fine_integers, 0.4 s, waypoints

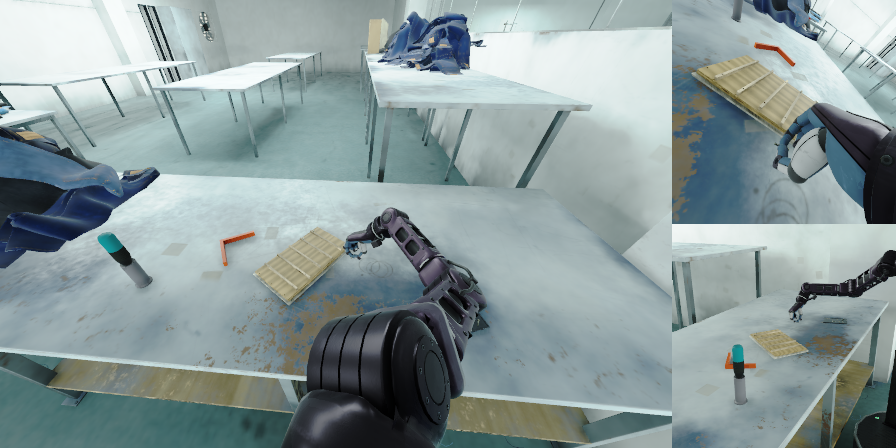R 202 -596 69, 7 22 -97, 96 -28 0, 0, tips 15 33 90, 16 44 91, 6 37 58, -8 35 52, -18 34 47. Base. Head -70 39. Camera 77 -85 640, 26 -73 -63, -94 -33 0
20160,-59641,6869,-23967,-17908,-2801,0,1458,3317,8983,1582,4419,9142,565,3676,5828,-796,3479,5205,-1821,3397,4720,0,0,0,-12297,6817

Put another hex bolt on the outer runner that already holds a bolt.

20189,-59645,6861,-23970,-17909,-2805,56,1481,3436,8907,1551,4283,9123,557,3682,5803,-796,3479,5211,-1812,3395,4729,2,0,-434,-12284,6820
